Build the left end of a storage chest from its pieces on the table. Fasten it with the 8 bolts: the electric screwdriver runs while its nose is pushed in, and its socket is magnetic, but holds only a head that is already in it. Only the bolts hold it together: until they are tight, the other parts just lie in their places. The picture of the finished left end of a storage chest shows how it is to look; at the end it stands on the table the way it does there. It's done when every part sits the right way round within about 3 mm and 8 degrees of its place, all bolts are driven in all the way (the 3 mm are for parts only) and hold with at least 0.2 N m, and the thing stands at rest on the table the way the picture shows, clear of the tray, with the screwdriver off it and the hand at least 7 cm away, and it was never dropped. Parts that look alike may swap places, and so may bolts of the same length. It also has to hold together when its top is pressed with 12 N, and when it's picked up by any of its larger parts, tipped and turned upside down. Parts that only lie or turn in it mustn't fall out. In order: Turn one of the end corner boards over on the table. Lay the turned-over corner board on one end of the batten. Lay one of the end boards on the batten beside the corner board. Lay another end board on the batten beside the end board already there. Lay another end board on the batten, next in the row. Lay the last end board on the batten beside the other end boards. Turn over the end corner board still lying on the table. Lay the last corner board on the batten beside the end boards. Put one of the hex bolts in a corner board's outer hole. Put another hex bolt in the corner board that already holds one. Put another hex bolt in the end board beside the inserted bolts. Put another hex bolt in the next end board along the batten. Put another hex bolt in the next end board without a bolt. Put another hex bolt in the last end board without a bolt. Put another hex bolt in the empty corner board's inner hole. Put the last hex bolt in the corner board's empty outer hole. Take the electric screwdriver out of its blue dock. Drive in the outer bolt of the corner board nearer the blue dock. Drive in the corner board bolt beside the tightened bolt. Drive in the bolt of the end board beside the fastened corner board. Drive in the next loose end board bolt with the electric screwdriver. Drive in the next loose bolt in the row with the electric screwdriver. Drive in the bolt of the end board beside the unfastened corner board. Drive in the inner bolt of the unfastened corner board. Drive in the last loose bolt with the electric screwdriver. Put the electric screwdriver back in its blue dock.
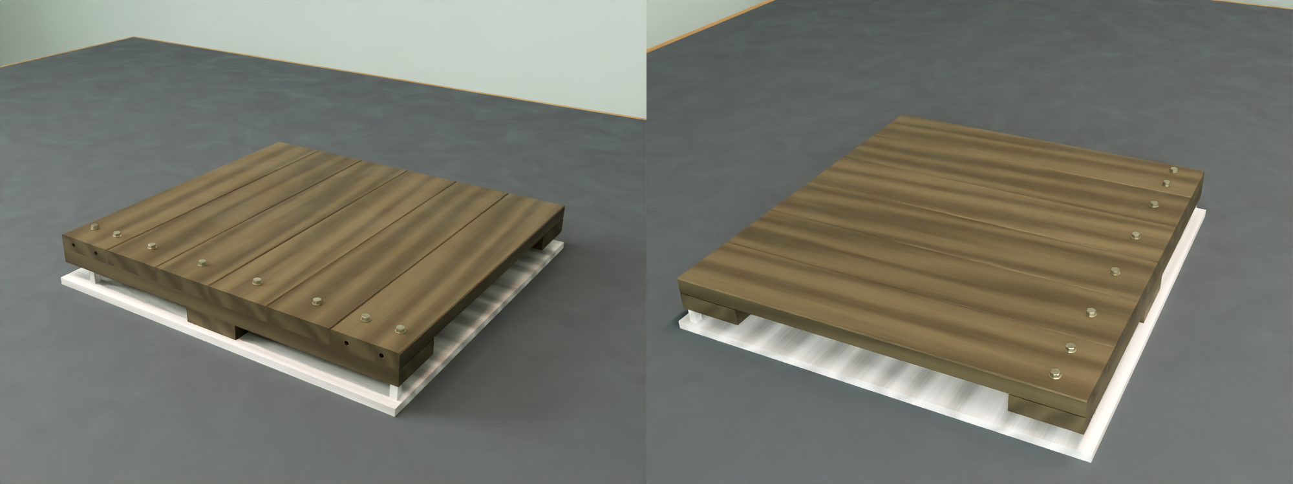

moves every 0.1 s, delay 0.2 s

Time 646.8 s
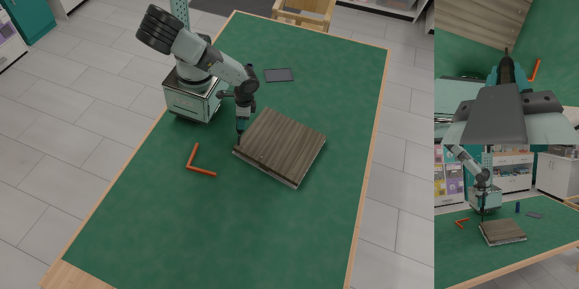C556 R523730431499600500493500400034e463618420

hold
hold
hold
hold
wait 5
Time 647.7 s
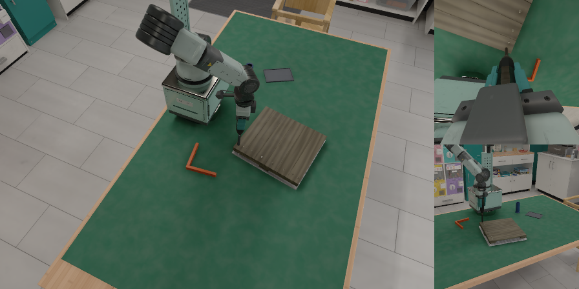C556 R523730431499600500493500400034e463618420

hold
hold
hold
hold
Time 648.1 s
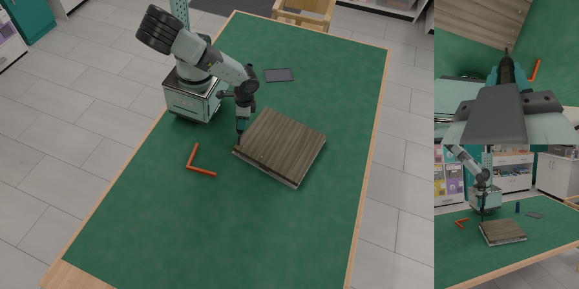C556 R523730431499600500493500400034e463618420

hold
hold
hold
hold
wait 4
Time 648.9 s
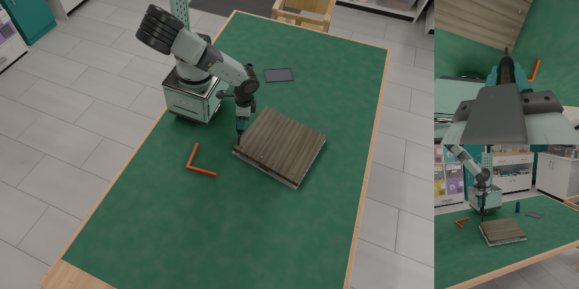C556 R523730431499600500493500400034e463618420

hold
R500499501
R500494501
R500490500
R500486501
R504487497
R511489493
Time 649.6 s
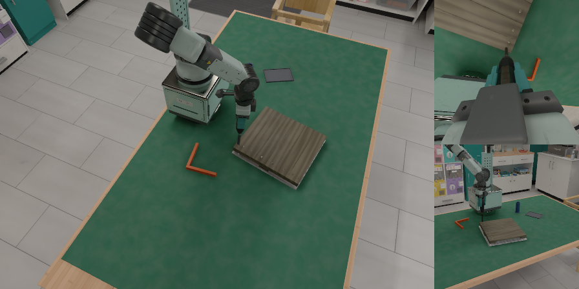C556 R523728431499600501493501400034e461616422

R514493492
R511499493
R506503495
hold
